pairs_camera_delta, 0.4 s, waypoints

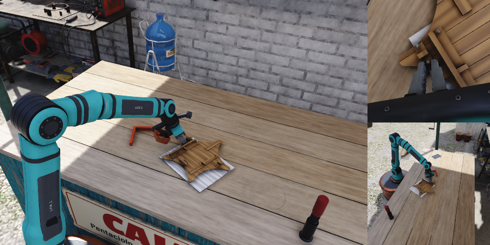R -3 82 1432, 37 64 67, 36 57 -74, 11. Base. Camera 1732, 2 -79 -61

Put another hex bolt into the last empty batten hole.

position x=-37 y=-21 z=+0 rotation rx=-1.1 ry=-2.1 rz=+3.6 | base forward=+0 left=+0 turn_left=+0.0
